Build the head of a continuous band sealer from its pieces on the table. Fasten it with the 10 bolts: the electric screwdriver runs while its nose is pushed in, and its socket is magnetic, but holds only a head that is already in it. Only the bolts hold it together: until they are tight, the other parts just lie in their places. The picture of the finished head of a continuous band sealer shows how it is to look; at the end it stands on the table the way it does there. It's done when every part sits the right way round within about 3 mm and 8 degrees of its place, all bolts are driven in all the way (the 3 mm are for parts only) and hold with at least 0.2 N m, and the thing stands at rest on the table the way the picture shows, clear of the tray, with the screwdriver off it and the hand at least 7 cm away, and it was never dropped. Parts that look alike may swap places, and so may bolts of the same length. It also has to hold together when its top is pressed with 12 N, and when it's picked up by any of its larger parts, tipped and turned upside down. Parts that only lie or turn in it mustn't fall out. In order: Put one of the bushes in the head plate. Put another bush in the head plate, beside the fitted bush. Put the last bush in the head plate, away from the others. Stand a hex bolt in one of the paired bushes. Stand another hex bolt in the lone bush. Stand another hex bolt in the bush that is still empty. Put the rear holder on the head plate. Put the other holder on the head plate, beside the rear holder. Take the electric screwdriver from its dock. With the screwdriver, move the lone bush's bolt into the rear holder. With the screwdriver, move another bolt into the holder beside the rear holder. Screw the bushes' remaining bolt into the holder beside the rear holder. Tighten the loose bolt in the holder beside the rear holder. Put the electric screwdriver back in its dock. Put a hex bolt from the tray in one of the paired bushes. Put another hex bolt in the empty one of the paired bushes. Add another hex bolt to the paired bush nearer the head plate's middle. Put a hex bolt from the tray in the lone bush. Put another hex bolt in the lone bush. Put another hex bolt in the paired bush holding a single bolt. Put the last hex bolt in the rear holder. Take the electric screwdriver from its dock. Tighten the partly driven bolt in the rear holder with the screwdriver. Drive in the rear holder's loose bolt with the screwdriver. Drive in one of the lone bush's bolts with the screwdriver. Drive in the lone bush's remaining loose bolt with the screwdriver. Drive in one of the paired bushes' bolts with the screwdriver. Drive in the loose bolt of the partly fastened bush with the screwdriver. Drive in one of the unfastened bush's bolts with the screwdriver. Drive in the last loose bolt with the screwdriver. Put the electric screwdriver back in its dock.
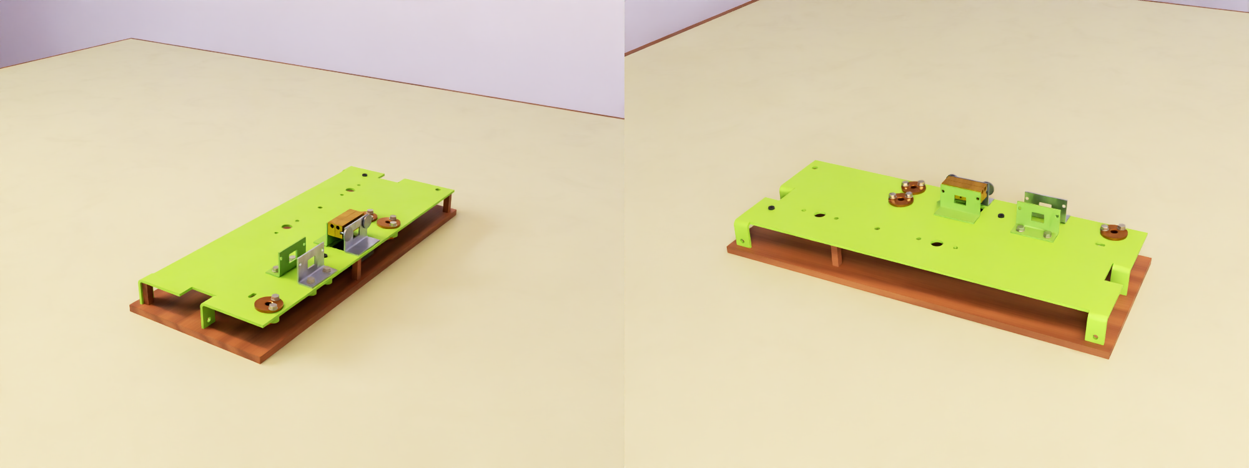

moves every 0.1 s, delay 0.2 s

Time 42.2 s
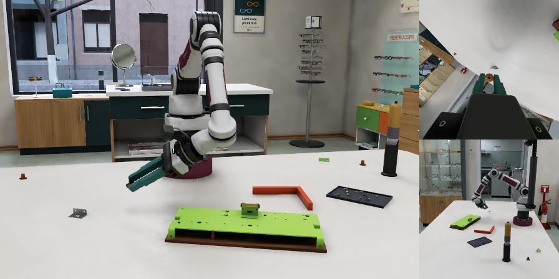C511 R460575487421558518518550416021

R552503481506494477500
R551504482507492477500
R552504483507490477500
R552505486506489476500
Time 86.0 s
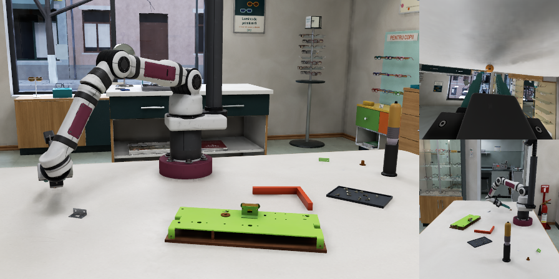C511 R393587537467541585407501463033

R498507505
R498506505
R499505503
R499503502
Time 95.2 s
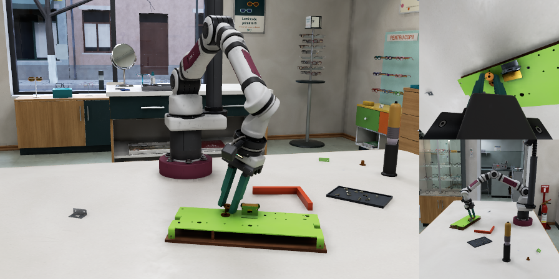C511 R511585477475595518575531442021

R500500500493500491500
R501501500494500491500
R501501500494500492500
R501501501495500493500
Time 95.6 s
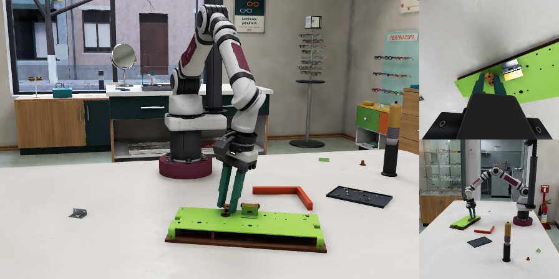C511 R511585477488599508578514439021

R500501501496500494500
R500501501497500495500
R500501500498500497500
R500500500
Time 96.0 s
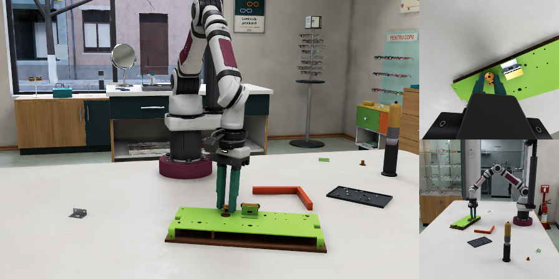C511 R511586477497600500579502439021

hold
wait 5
R500501501
R500502501500500500515
R500501501500500500506
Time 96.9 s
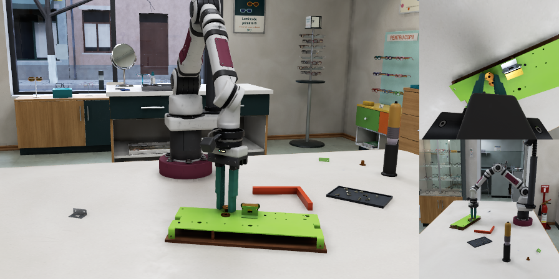C511 R511586477499600499579500439021

hold
hold
hold
hold
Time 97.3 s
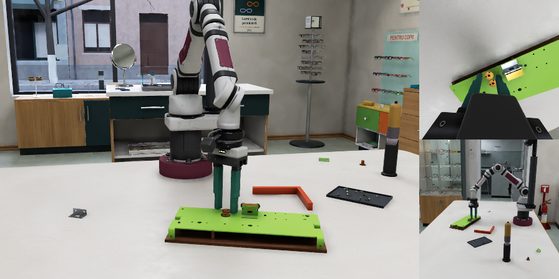C511 R511586477499600499579500439027

hold
R500499500
R500497500
R500494501
R499492501
R499490500
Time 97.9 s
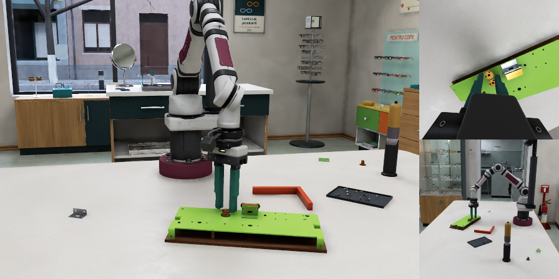C511 R511585477499600499579500439027

R499490499
R500492499
R500495500
R501497500
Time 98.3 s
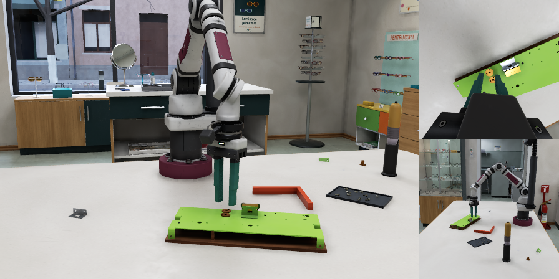C511 R510581477499600499579500439027

R500498500
hold
hold
hold
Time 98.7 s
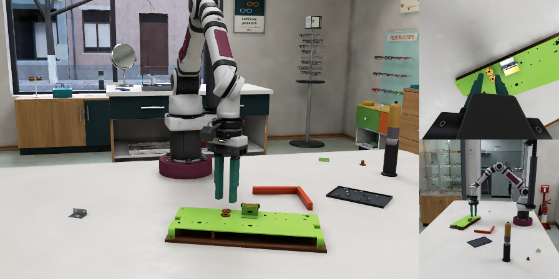C511 R510580477499600499579500439027

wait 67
R504497501
R508493502500501500500
R513491503499502500500
R517492505499502499500
R524494508499503499500
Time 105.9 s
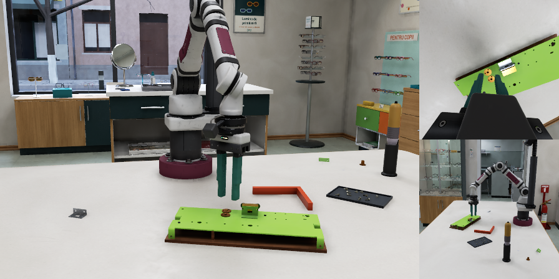C511 R512578478499600499578500438027

R531496511499504499500
R539497516499505498500
R545497519499506498517
R549497522499506497500
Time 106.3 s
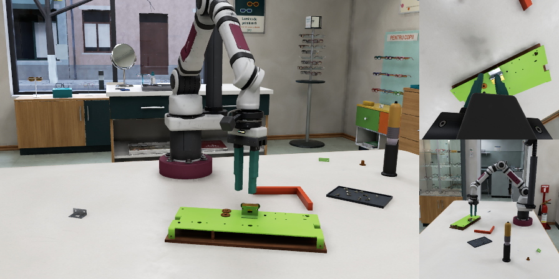C511 R523576481500600497575498434027

R549496523499505497500
R548495525499505496500
R546494527499505496500
R545495530500505496500
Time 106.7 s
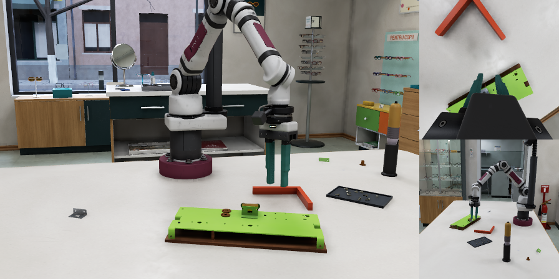C511 R546574492503600494569494428043

R545496531500505496500
R544498531500505496500
R542500532500505495500
R540501533501504495500
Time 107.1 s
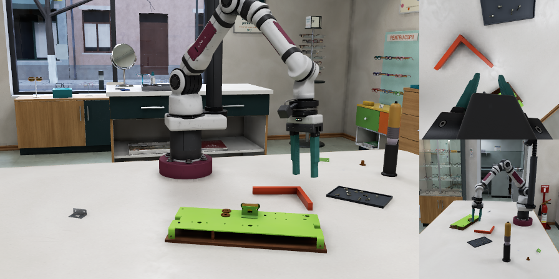C511 R564573504507599492563490423044

R540501535501504495500
R539501537501505495500
R538500538501505495500
R537500538502505495500
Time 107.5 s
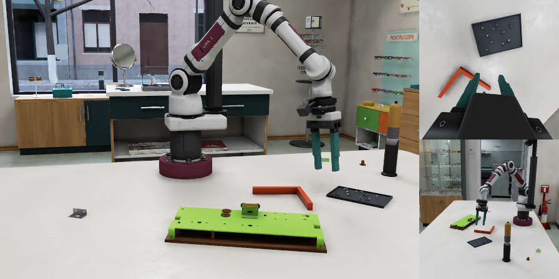C511 R581573519512599492557486419044

R538501539502504494500
R537500541503504494500
R535499542503505494500
R534499542503505494500
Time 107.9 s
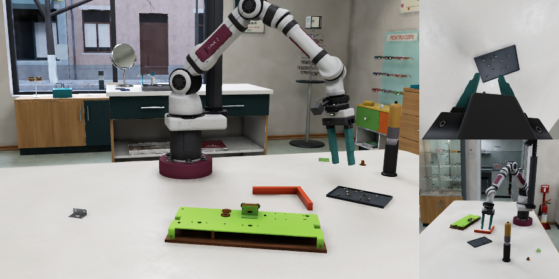C511 R596573535518598492550484415044

R532500543504505495500
R530500546504505495500
R528499548504505494500
R526500550505505494500
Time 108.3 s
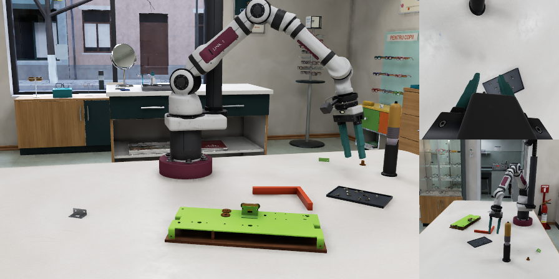C511 R608573550523597494544485411044

R525501551506505495500
R525501550506505495500
R524500549506505495500
R522501549506505495500
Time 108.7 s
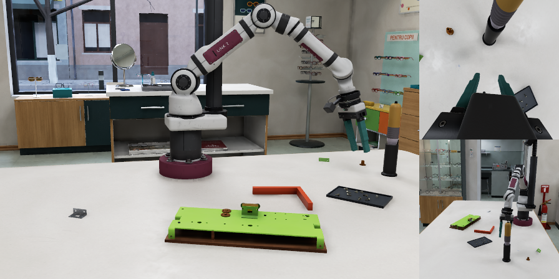C511 R619573574530595499535488407044

R519502550506505495500
R517503549507505495500
R515504547507505496500
R512507539506504497500
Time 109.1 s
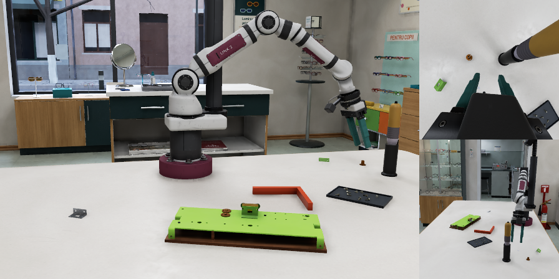C511 R627573591535594503528492404044

R509509529505503497500
R506511518504502498500
R504511510
R502510505
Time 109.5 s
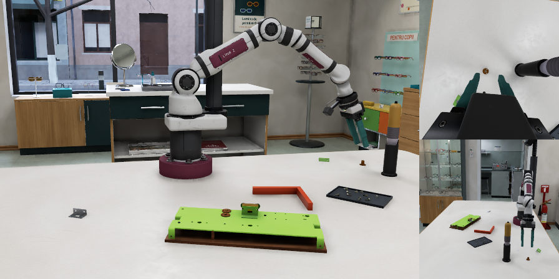C511 R631577606539592507521499402044

R500507503501500499500
R499504502
hold
hold
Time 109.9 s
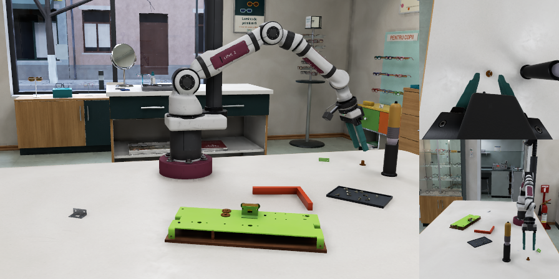C511 R632580608540591509521500402044

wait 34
R500501500500502500478
R500502500500504501500
R500504500500507501500
R501506500500510501500
